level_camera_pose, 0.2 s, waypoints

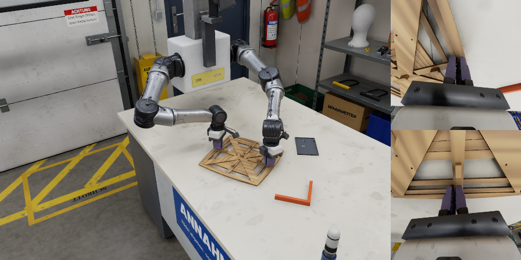R 56 870 1315, 0 100 1, -44 0 -90, 6. L 276 869 1162, 0 100 0, 46 0 -89, 6. Base. Camera 896, -3 51 86, 100 6 0
R514717579500600501456500410006 L569717540500600500546500411006 B500500500

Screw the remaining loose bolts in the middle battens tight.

R514718579500600501402500481006 L569717540500600500458500409006
